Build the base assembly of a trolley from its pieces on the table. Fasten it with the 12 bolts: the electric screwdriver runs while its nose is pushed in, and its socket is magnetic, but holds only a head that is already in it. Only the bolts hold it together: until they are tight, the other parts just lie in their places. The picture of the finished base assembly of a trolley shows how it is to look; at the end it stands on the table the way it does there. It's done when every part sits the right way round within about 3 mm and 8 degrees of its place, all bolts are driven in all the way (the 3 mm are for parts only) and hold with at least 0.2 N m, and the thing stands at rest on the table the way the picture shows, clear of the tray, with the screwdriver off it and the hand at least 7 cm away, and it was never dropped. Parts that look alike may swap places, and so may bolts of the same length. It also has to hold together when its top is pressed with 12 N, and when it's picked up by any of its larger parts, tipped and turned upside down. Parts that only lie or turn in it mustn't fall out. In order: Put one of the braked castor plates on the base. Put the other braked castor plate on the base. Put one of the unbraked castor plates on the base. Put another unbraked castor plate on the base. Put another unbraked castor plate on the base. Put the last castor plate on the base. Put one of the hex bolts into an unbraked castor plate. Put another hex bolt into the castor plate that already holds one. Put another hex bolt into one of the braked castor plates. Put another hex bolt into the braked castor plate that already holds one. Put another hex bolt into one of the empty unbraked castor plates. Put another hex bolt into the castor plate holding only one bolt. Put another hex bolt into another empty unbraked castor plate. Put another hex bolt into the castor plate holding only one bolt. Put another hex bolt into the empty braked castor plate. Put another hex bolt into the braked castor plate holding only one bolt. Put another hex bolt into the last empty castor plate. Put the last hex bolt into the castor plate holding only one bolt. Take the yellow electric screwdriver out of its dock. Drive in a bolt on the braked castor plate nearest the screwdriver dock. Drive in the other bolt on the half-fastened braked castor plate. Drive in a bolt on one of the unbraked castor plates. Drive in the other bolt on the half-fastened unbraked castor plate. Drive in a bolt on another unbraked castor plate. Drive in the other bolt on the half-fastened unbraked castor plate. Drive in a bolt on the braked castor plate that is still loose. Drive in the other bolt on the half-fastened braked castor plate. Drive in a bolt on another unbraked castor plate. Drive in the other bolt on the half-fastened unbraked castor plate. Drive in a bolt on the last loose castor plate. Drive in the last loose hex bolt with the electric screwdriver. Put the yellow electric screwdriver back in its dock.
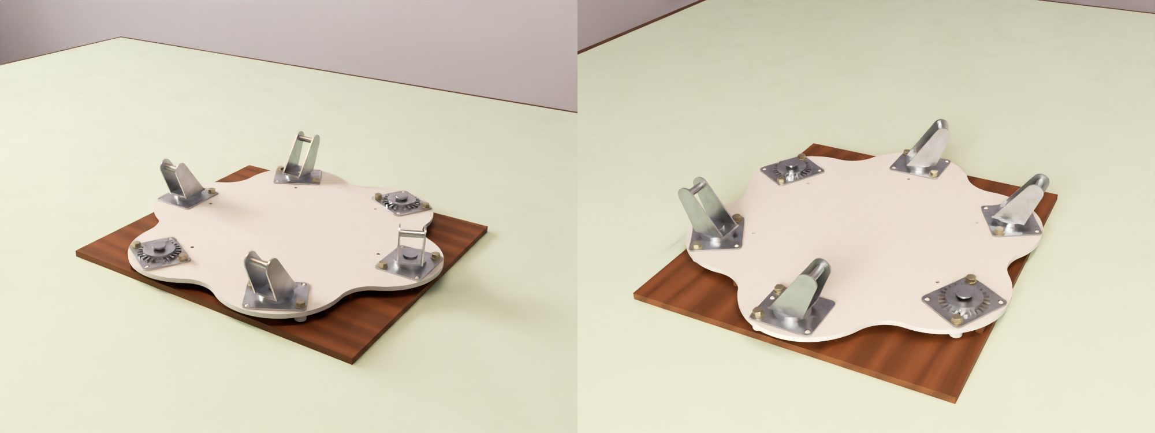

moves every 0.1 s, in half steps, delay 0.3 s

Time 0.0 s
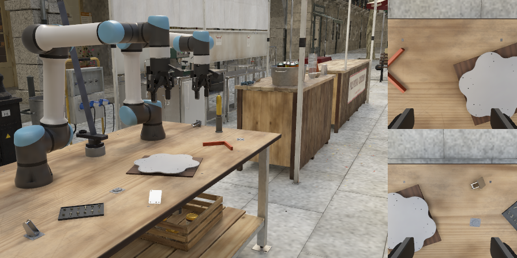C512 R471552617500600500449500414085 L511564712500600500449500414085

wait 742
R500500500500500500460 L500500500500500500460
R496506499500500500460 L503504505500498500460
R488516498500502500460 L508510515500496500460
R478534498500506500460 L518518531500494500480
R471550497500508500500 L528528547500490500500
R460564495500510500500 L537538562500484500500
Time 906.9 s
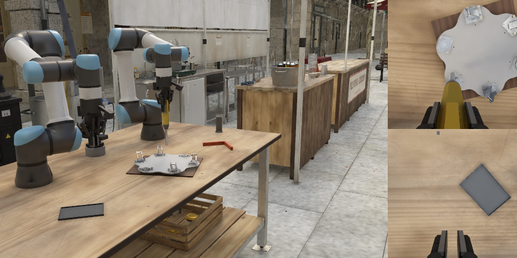C512 R412585590499600500449499414012 L467578712501600501456502410029

hold
hold
hold
hold
hold
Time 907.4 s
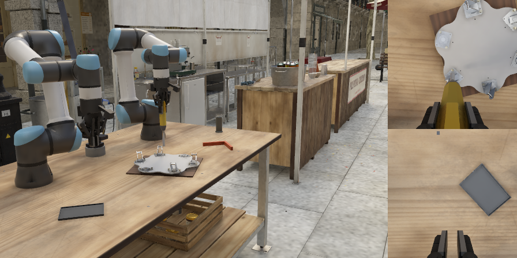C512 R412585590499600500449499414012 L464579713500600501456501410029

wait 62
L500504500
L500512500
L500522500
L502532501
L502532501
L500524500
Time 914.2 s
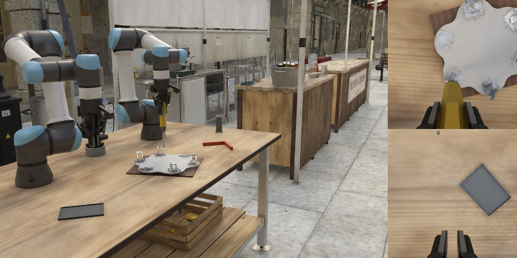C512 R412585590499600500449499414012 L464581713501600501456501410029

L500516500
L500512500
L500510500
L498510499
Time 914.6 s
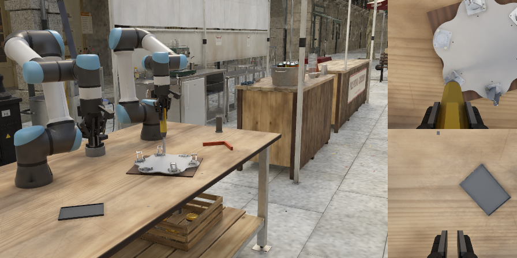C512 R412585590499600500449499414012 L464588713500600501456501410029

L498510499
L500510500
L500510500
L500508500
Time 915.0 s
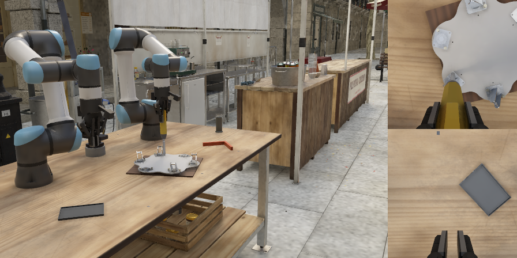C512 R412585590499600500449499414012 L464590712501600501456501410029

hold
hold
hold
L500508500
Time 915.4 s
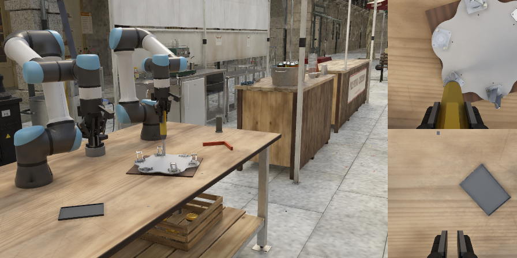C512 R412585590499600500449499414012 L464590712500600501456502410029

hold
hold
L502508501
hold
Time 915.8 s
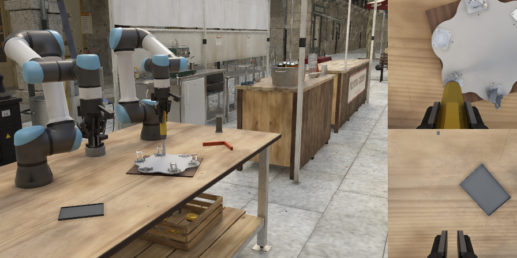C512 R412585590499600500449499414012 L464591712500600502456502410029

hold
hold
L500508500
hold
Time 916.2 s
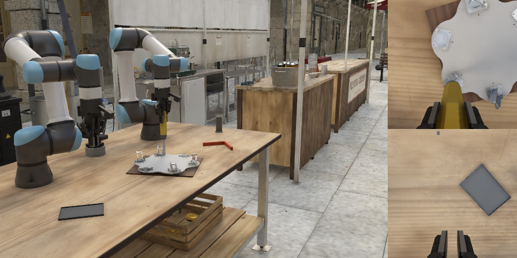C512 R412585590499600500449499414012 L465591712500600501456501410029

hold
hold
L502508501
hold
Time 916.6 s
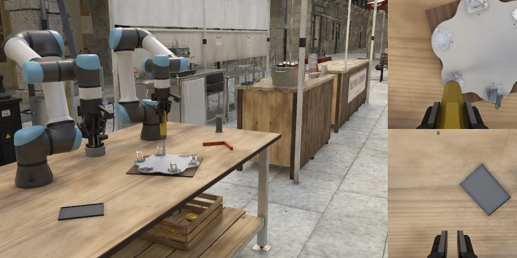C512 R412585590499600500449499414012 L465591712500600501456501410029

hold
L499510502
hold
hold
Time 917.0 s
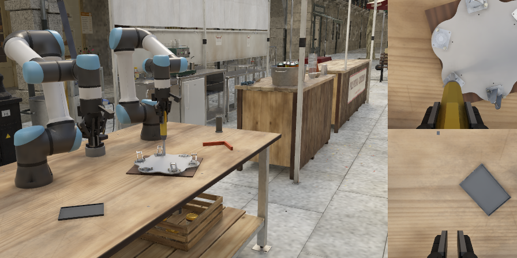C512 R412585590499600500449499414012 L465591712500600501456501410029

hold
hold
hold
hold
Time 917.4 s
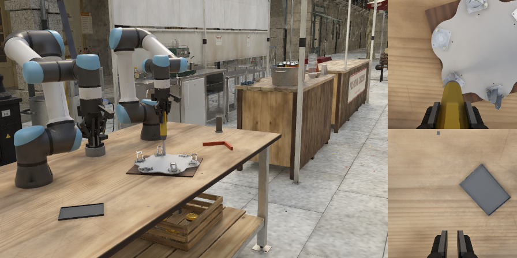C512 R412585590499600500449499414012 L465591713500600501456501410029

hold
hold
hold
hold
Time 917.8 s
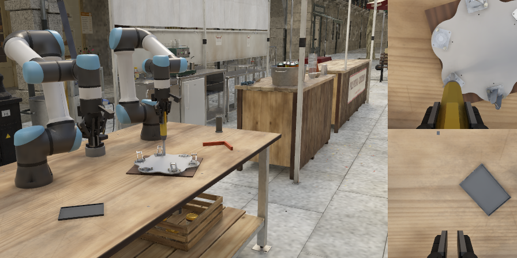C512 R412585590499600500449499414012 L465591713500600501456501410029

hold
hold
hold
hold
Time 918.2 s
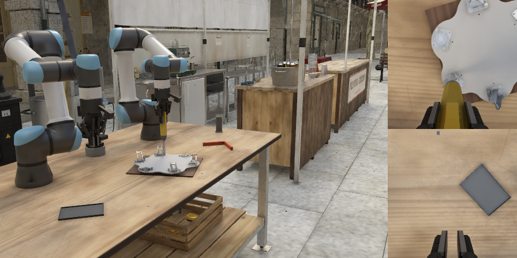C512 R412585590499600500449499414012 L465591713500600501456501410029

hold
hold
hold
hold
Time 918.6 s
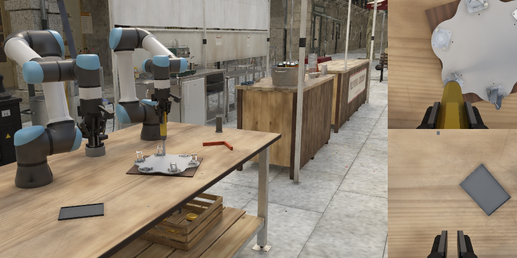C512 R412585590499600500449499414012 L465591713500600501456501410029

hold
hold
hold
hold
hold
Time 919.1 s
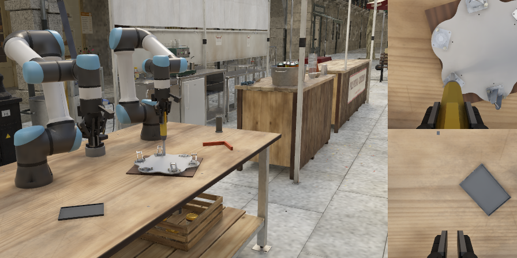C512 R412585590499600500449499414012 L465591713500600501456501410029

hold
hold
hold
hold
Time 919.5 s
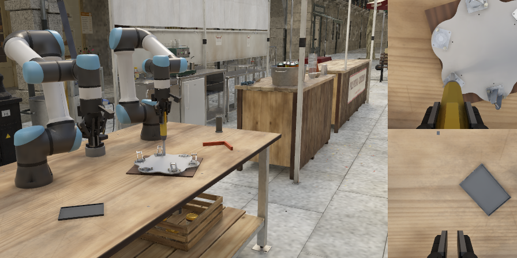C512 R412585590499600500449499414012 L465591713500600501456501410029

hold
hold
hold
hold
hold
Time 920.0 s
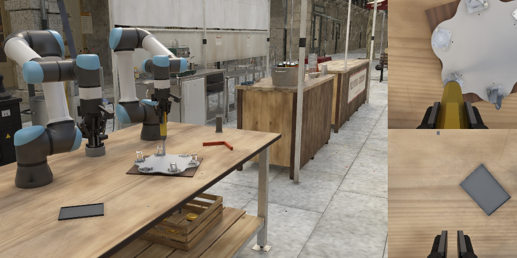C512 R412585590499600500449499414012 L465591713500600501456501410029

hold
hold
hold
hold
hold
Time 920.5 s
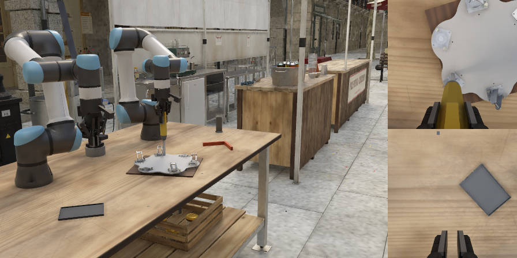C512 R412585590499600500449499414012 L465591713500600501456501410029

hold
hold
hold
hold
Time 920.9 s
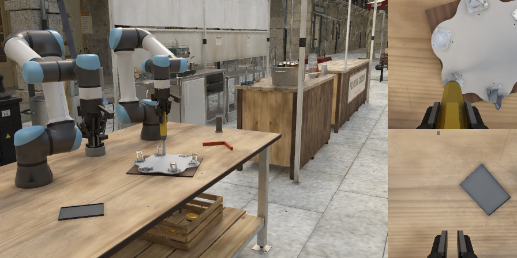C512 R412585590499600500449499414012 L465591713500600501456501410029

hold
hold
hold
hold
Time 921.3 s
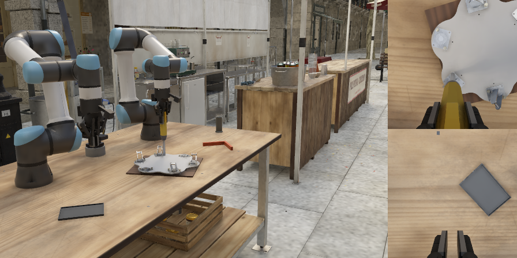C512 R412585590499600500449499414012 L465591713500600501456501410029

hold
hold
hold
hold
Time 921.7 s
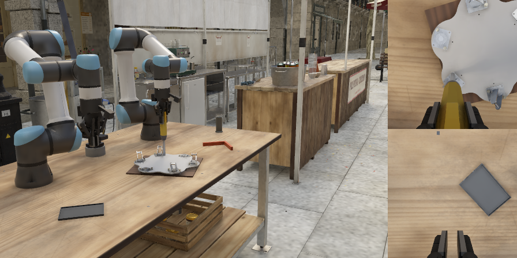C512 R412585590499600500449499414012 L465591713500600501456501410029

hold
hold
hold
hold
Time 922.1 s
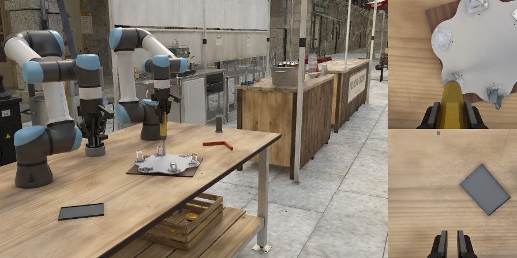C512 R412585590499600500449499414012 L465591713500600501456501410029

hold
hold
L500504500
L499502502
L499494502
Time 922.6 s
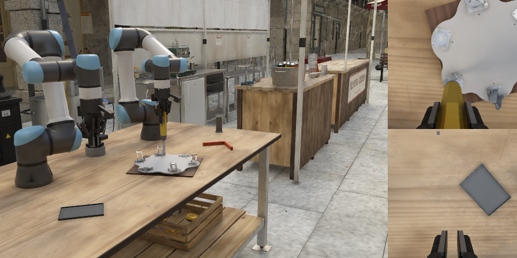C512 R412585590499600500449499414012 L465591713500600501456501410029

L500482503
L497468503
L492450504
L479448503
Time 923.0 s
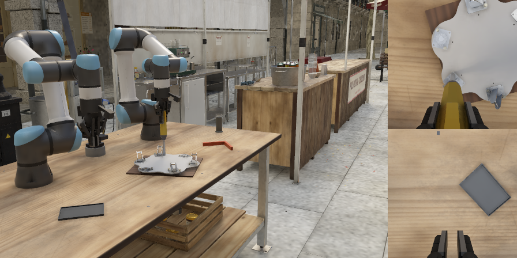C512 R412585590499600500449499414012 L464590713500600501456501410029

L465454507
L457466511
L454482511
L464496509
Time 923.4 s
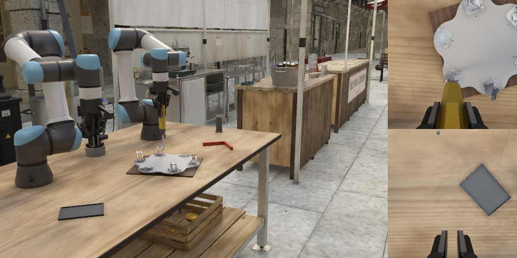C512 R412585590499600500449499414012 L462582713501600501456501410029

L479502503
L492504501
L497502500
hold
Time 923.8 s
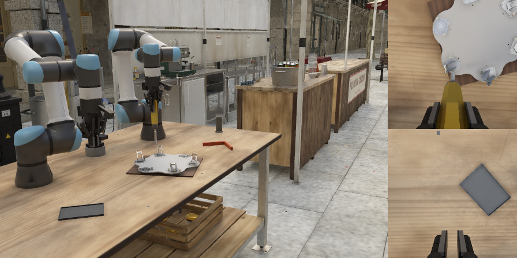C512 R412585590499600500449499414012 L453578716501600501456502410029

hold
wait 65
L500504500
L502512501
L502522501
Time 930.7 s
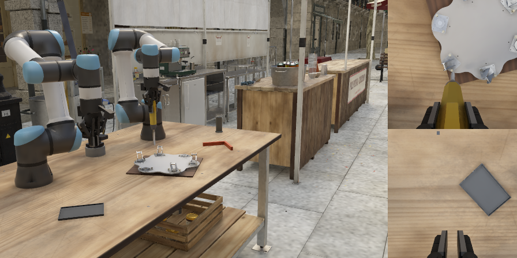C512 R412585590499600500449499414012 L452579716501600501456501410029

L502532501
L499534502
L500528503
L502518501
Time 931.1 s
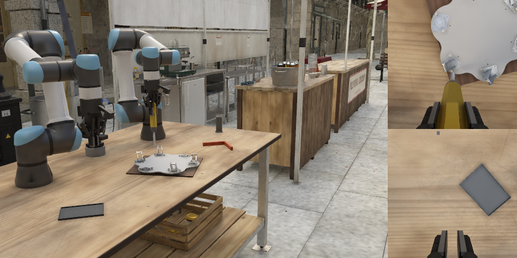C512 R412585590499600500449499414012 L452583716500600501456501410029

L500514500
L498510499
L498510499
L498512499
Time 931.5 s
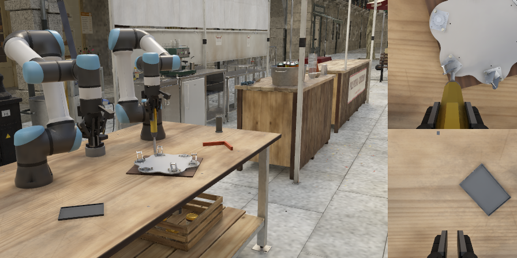C512 R412585590499600500449499414012 L452589717500600501456501410029

L499512502
L500510503
hold
L502508501
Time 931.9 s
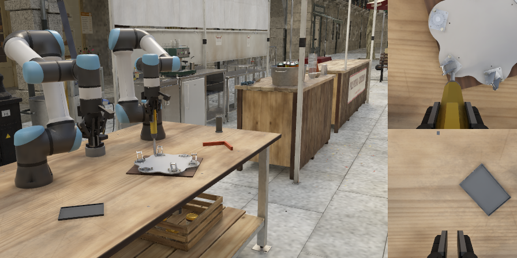C512 R412585590499600500449499414012 L452590716501600501456502410029

hold
L499508502
hold
hold
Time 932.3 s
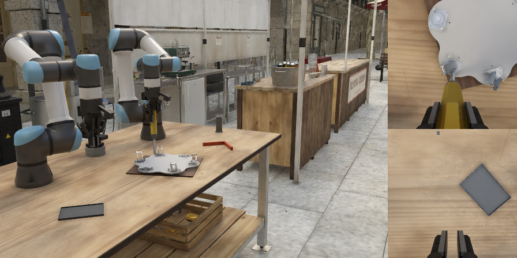C512 R412585590499600500449499414012 L452590716500600501456501410029

L500508503
L499510502
hold
hold
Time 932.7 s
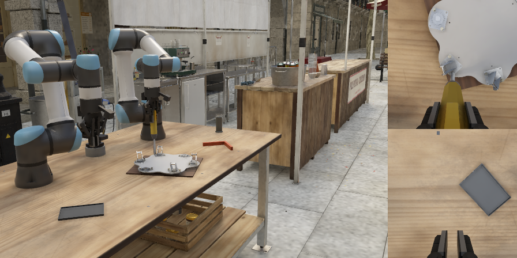C512 R412585590499600500449499414012 L452590716500600501456501410029

hold
L500510503
hold
hold
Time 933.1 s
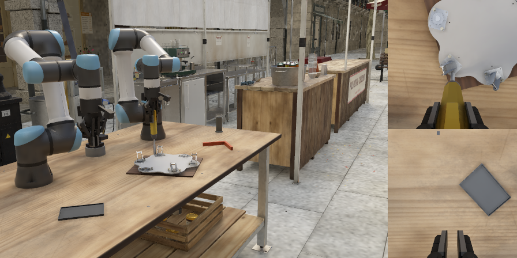C512 R412585590499600500449499414012 L452591716501600501456501410029

hold
hold
hold
L500508500
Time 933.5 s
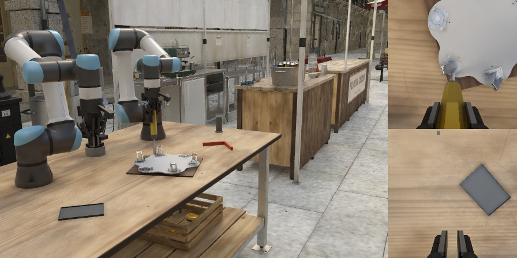C512 R412585590499600500449499414012 L452591717500600501456501410029

L501508498
hold
hold
hold
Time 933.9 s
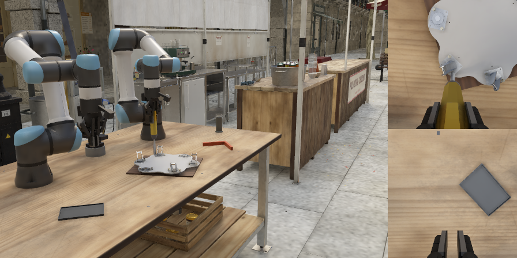C512 R412585590499600500449499414012 L452591716500600501456501410029

hold
hold
hold
hold
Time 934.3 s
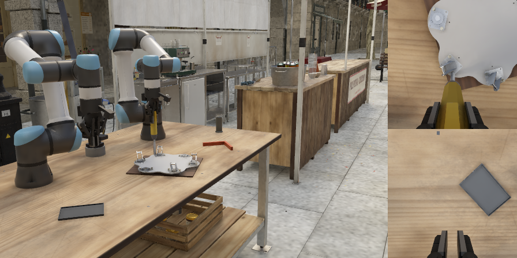C512 R412585590499600500449499414012 L452591716500600502456501410029

hold
hold
hold
hold
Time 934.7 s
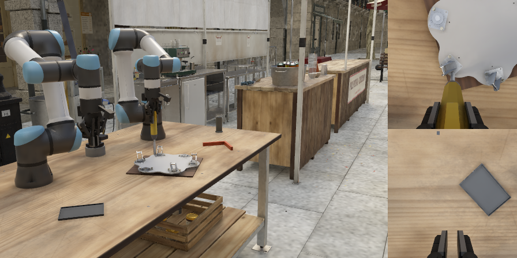C512 R412585590499600500449499414012 L452591716500600501456501410029

hold
hold
hold
hold
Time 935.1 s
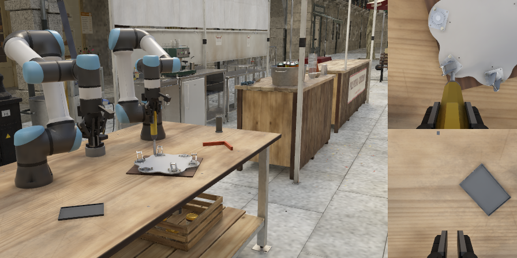C512 R412585590499600500449499414012 L452591716500600501456501410029

hold
hold
hold
hold
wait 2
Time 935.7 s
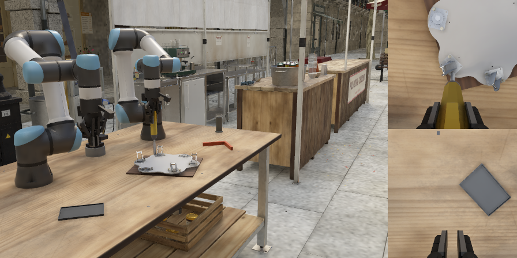C512 R412585590499600500449499414012 L452591716500600501456501410029

L499502502
L499498502
L499488502
L498476499
L497458495
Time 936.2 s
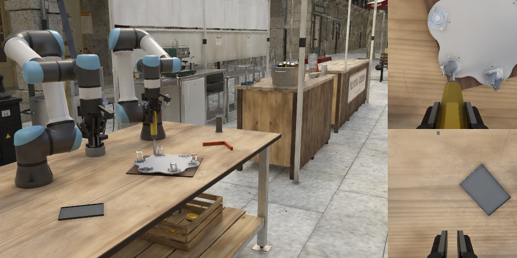C512 R412585590499600500449499414012 L452591716500600501456501410029

L493448486
L485452472
L476458454
L469472440
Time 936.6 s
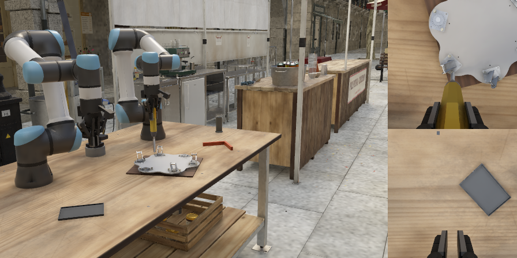C512 R412585590499600500449499414012 L452586716501600501456501410029

L467486431
L472498437
L480504452
L489508470
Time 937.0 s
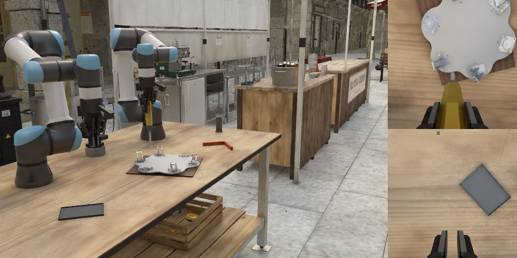C512 R412585590499600500449499414012 L447577707501600502456502410029

L496510483
hold
hold
L500498500
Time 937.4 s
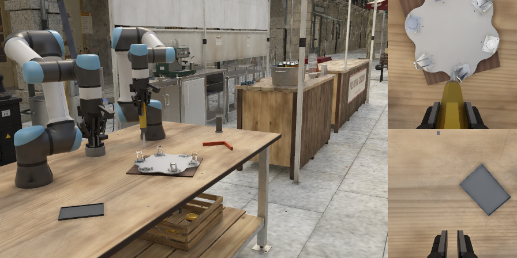C512 R412585590499600500449499414012 L442578696501600502456502410029

hold
hold
hold
hold
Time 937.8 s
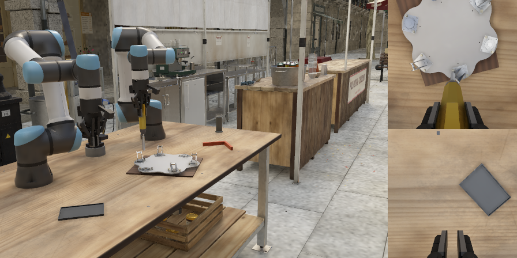C512 R412585590499600500449499414012 L442579695501600501456501410029

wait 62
L498506499
L500516497
L500528500
L500534500
L500532500
L500522500
